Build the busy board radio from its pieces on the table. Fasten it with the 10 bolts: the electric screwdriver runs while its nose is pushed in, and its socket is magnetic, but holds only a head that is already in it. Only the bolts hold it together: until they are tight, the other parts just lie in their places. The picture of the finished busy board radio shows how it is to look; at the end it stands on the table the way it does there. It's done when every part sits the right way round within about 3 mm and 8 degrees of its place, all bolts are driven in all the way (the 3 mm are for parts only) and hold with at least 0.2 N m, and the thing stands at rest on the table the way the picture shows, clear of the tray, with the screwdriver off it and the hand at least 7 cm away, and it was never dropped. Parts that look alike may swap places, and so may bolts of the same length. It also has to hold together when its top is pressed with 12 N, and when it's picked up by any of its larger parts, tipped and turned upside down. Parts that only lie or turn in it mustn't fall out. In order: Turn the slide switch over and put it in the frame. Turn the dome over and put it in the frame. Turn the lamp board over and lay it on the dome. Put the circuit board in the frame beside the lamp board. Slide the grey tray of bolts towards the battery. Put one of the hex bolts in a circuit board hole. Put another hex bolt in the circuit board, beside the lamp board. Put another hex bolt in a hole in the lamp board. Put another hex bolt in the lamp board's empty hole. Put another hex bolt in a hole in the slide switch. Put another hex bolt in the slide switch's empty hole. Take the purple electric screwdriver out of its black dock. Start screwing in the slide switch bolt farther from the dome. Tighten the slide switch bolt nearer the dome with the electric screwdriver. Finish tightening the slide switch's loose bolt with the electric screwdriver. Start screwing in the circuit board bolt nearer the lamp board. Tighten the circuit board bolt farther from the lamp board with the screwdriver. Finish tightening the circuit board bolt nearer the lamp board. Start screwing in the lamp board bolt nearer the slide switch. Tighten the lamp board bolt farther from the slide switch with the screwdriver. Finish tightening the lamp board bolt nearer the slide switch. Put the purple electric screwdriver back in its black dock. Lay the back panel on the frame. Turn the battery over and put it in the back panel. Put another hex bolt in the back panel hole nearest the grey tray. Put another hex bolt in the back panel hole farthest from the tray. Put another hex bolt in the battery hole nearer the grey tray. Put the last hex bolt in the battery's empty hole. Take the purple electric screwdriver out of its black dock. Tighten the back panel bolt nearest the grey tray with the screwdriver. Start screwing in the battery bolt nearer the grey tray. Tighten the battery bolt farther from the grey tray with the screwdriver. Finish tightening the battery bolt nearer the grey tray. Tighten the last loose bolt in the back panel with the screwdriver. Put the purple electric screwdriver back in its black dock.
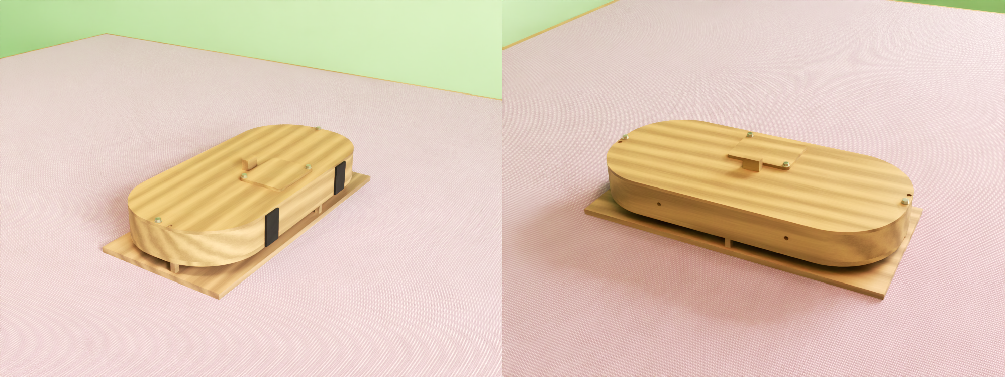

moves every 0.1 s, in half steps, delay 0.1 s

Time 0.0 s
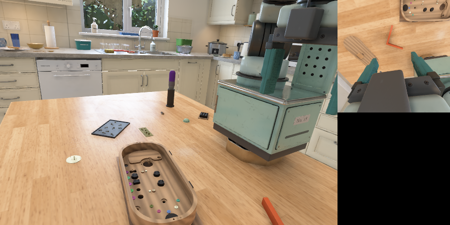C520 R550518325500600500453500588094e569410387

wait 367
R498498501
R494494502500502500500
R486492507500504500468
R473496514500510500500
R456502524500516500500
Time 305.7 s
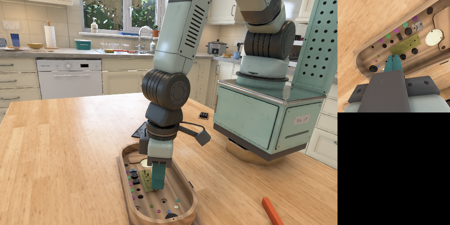C520 R499581348498600500502500600005e523446367

R500504500
hold
hold
R498504501
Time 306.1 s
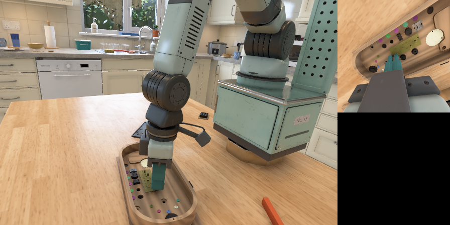C520 R499581348498600500502500600005e523446366

hold
R498502501
R497500499501500504500
R500502500501500515500
R502504499500500523500
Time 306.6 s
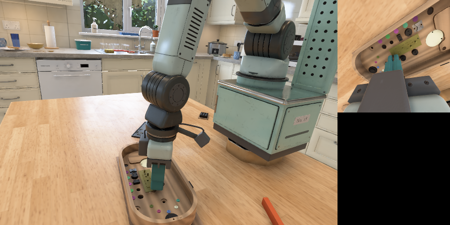C520 R498582348497600500502500600005e523447366

R504504499499500528500
R504504499501500527500
R503504501
R500504500500498506500
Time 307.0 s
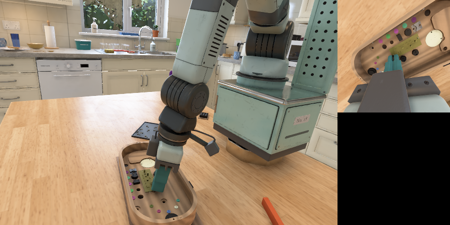C520 R499583348479598500502500600005e534447356

R500504500
R502504499500500500500
R501504502
hold
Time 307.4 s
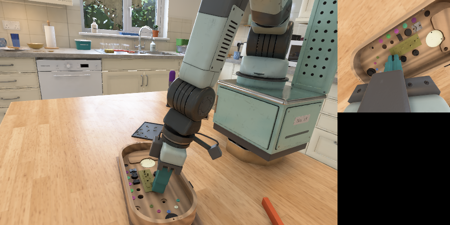C520 R499583348477597500502500600005e536448354

R500504500
hold
hold
hold
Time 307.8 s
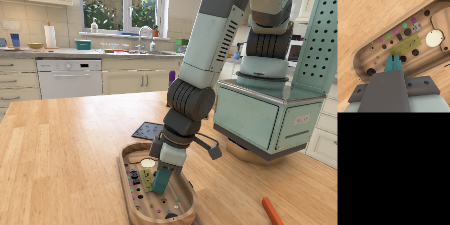C520 R499583348477597501502500600005e536448354

R498502501
hold
R498504501
R499504498
hold
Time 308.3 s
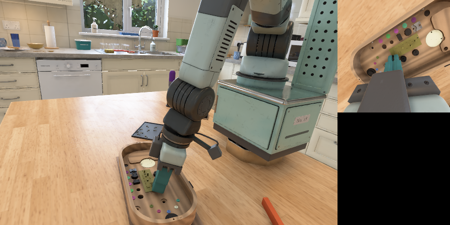C520 R499583348477597500502500600005e536448354

R500502500
hold
R501504502
hold
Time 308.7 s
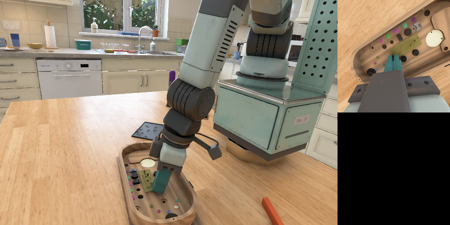C520 R499583348477597500502500600005e536448354

hold
hold
R499502503
hold
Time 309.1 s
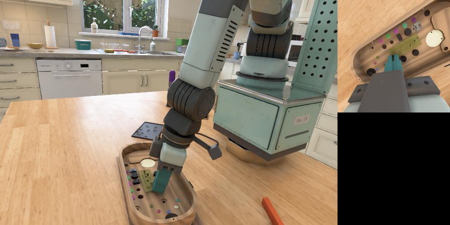C520 R499583348476597500502500600005e536448354

R500504500
hold
hold
hold
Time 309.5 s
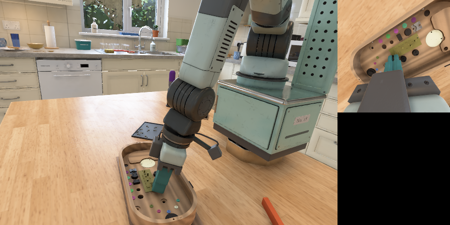C520 R499583348477597501502500600005e536448354

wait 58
R500502500500500500490
hold
R500500500499500498515
R500500500499500498503
hold
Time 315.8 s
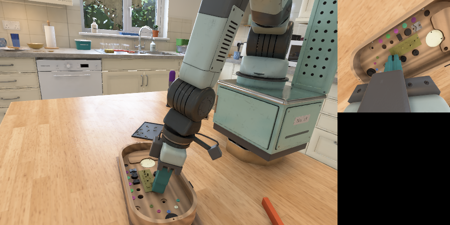C520 R499583348477597500502500600006e536448354

R501500502
R501498502500500500493
hold
R500500500
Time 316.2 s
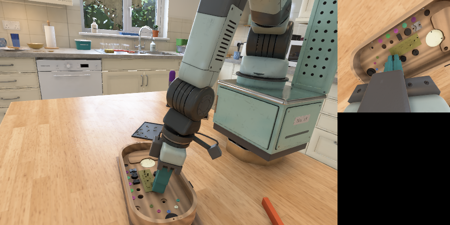C520 R499583348477597500502500600006e536448354

hold
R500498500
R500494500
R500482500
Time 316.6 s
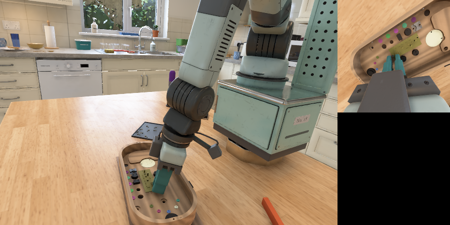C520 R499583348477597500502500600012e536447354

R500466500
R501450502502500499500
R501442508
R499444520504504494517
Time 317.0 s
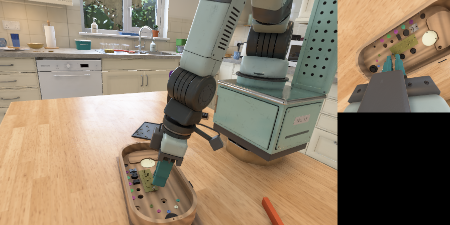C520 R499577349477597500502500600012e538442357

R494450536509510488500
R491462558512514481500
R488476579514518474500
R487488594516522469500
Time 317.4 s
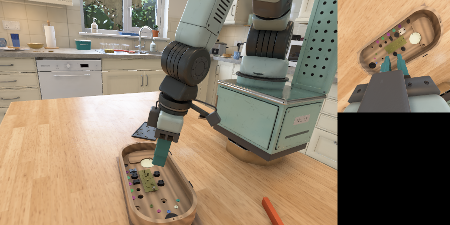C520 R498566356485599507507494600028e538434365

R486492605515524465500
R488496608511524460500
R488498602507524459500
R488500604502524459500
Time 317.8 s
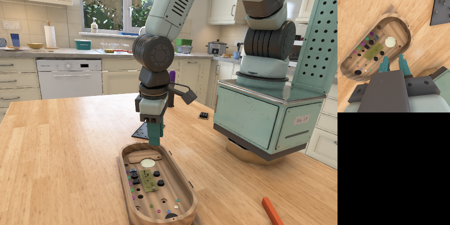C520 R496564376511598516520482596029e525434377

R490502603498524458500
R493506605493524458500
R491508599490524459500
R488510598484526461500
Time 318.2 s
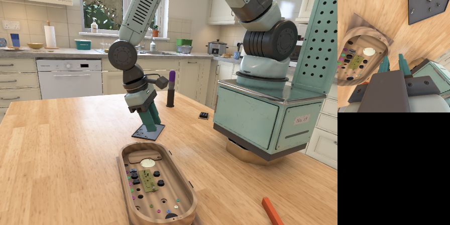C520 R494565397542590511530475592029e510441394

R487512594480526462500
R485514595476526464500
R482516593473526467500
R482518591470526470500
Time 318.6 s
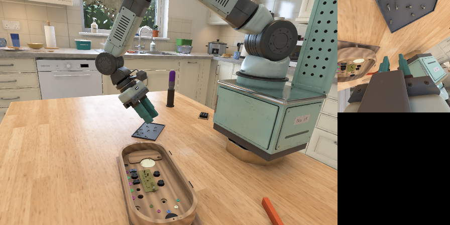C520 R490567420567573486542479589029e495459421

R481518590467526472500
R482520587464526477500
R482524581465524480500
R484530567471520485500
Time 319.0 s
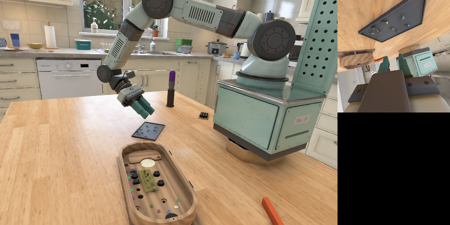C520 R487570436573555460553490584029e492475439

R486536550477516489500
R491540535483512493500
R495538517490506497500
R498534507
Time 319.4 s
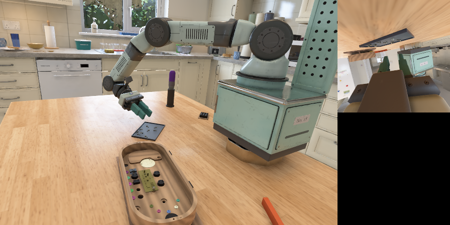C520 R484578448571540442563500578029e495500455

R498524501
R500514500
hold
hold
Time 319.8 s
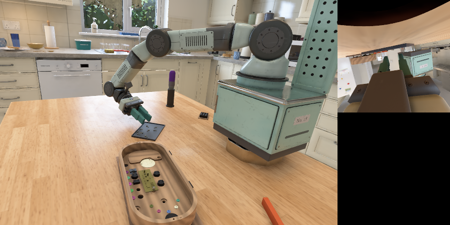C520 R483582449571539442563500577029e495504455

hold
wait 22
R500500500499502498485
R500504500
R503508501500500500500
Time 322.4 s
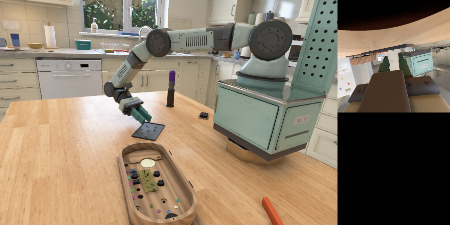C520 R484582449571539441564500577017e495505456

R503512503
R503514503
R501514502
R501510502
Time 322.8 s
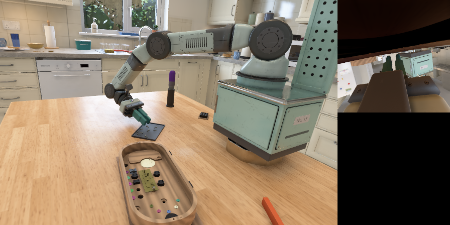C520 R484585449571539441564500577014e495507456

R500506500
R500502500
hold
hold
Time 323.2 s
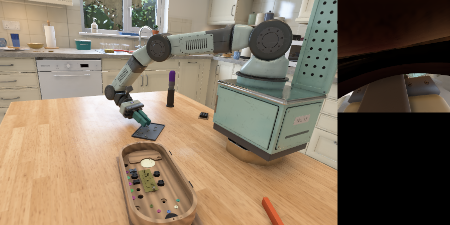C520 R484586449571539441564500577014e496508456

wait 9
R500502500
R500504500
hold
R500502500
R500502500
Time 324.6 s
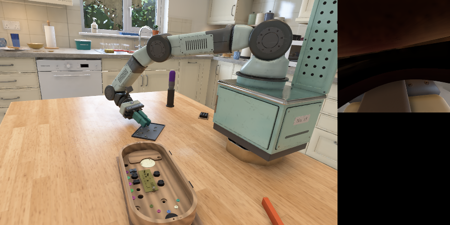C520 R484587449571539441564500577014e496508456

R500504500
hold
R500500500
hold
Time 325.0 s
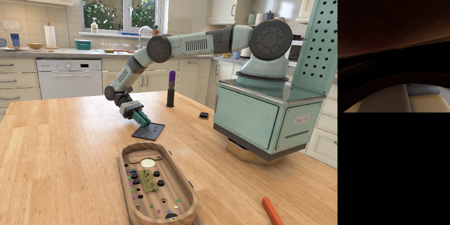C520 R484587449571539441564500577014e496509456

hold
hold
hold
hold
hold
hold
hold
hold
hold
hold
hold
R502500499
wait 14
R500500500500500500496
hold
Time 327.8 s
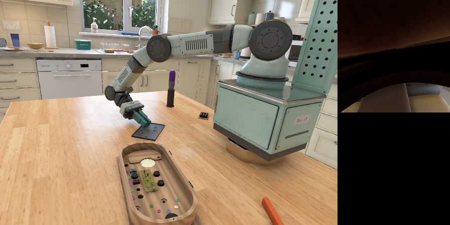C520 R484587449571539441564500577014e496508456

hold
R500500500500500500497
hold
hold
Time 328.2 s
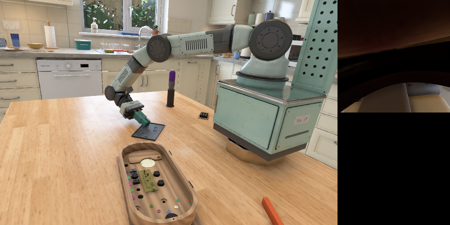C520 R484587449571539441564500577005e496508456

hold
R500500500500500500497
hold
hold
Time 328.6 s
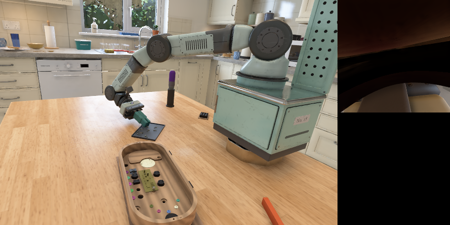C520 R484587449571539441564500577005e496508456

R500500500500500500505
hold
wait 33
R500498500
R502488499
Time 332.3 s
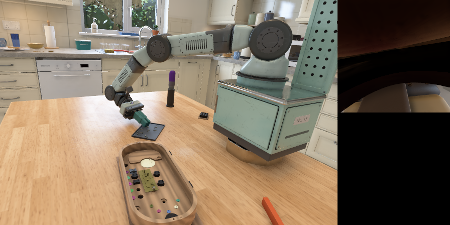C520 R484587449571539441564500577005e496508456

R501478497
R500464494499496504500
R501456485501490508500
R501450466500480517500
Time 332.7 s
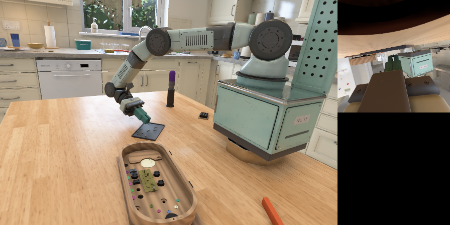C520 R484580448571541443561502579005e494499454

R504452446499470526500
R506462428498460535500
R510470414496452542500
R510478403493442545500
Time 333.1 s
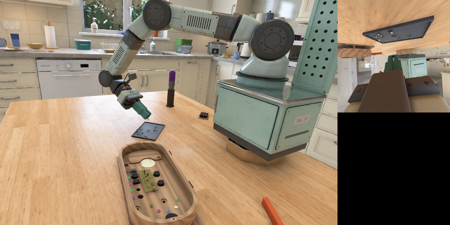C520 R486573436573555459541513590005e492481445

R511482405492438543500
R508480404490436544500
R506478404488436543500
R502482404485432541500
